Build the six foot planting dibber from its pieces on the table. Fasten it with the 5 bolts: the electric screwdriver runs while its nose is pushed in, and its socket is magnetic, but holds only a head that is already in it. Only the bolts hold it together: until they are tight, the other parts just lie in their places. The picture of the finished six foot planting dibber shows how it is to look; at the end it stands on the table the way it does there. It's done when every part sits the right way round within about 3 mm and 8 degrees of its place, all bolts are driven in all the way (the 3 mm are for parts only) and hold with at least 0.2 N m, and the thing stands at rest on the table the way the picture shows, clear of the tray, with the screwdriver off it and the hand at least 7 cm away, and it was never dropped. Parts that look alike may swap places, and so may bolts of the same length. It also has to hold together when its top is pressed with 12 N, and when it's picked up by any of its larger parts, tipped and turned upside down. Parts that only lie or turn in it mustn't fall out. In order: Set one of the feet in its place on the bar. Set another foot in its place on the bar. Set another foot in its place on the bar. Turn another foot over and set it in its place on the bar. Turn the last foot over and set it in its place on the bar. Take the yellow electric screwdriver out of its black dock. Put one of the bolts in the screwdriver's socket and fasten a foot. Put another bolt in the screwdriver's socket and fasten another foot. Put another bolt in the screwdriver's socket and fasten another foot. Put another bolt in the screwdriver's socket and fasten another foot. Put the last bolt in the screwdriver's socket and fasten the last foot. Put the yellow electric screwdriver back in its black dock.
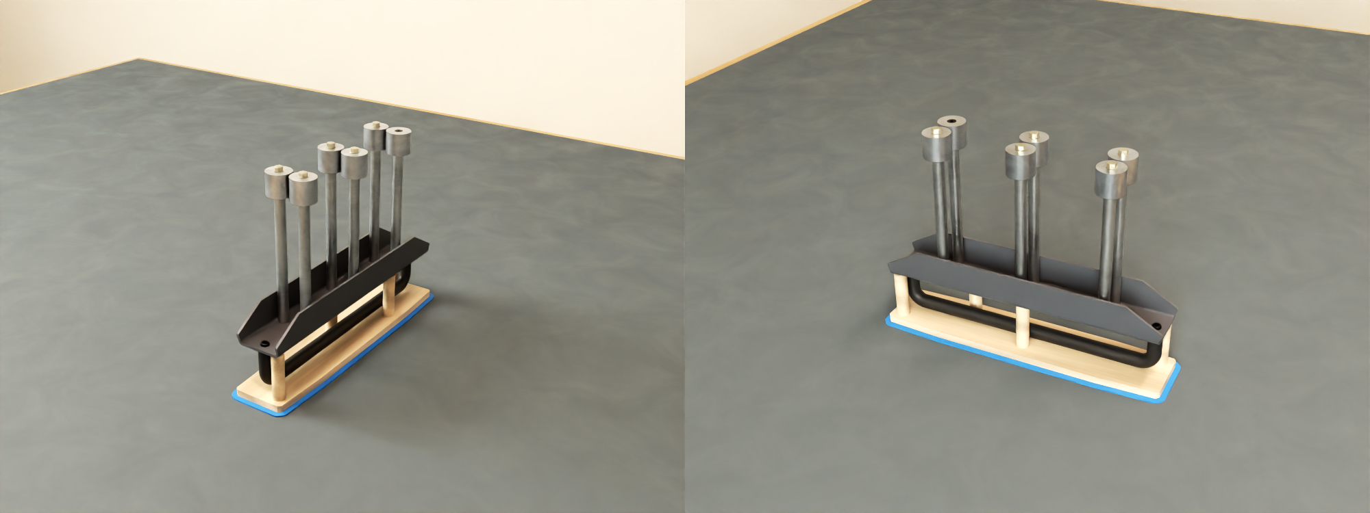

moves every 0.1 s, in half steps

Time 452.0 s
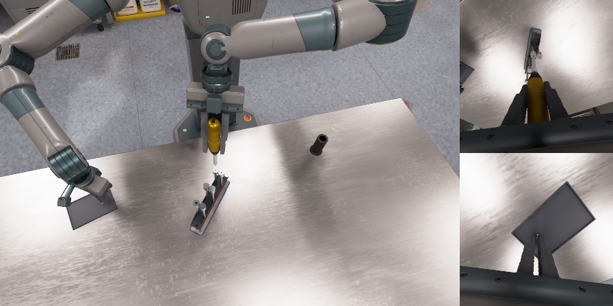C560 R399730330500600501407499536008e353634396 L493659338496591459600500490033e579583377

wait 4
R501498502500500500503
R501498502500500500503
R500498500500500500503
R499496498498500501503
R498496497498500501503
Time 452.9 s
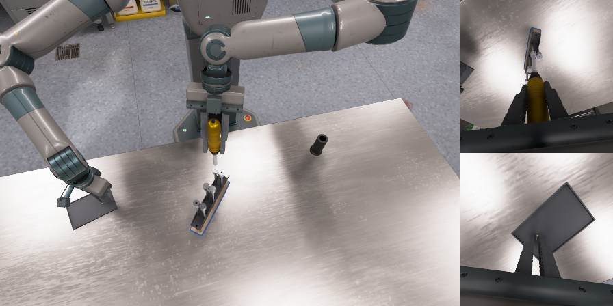C560 R399730330499600501407499536011e353634396 L493659338496591459600500490033e579583377

R498496497500500500496
R498496497
hold
hold
hold
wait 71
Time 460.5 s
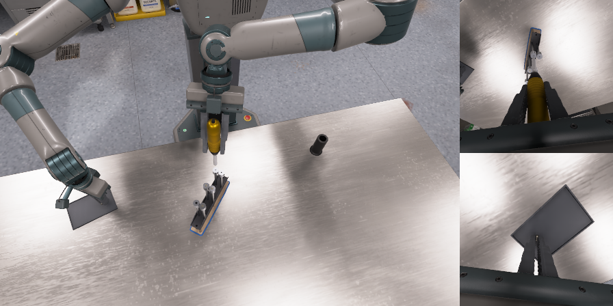C560 R398730329500600501407499536007e353634396 L493659338496591459600500490033e579583377

R502496503498500501506
hold
hold
R501498502
R501492502
R501480502
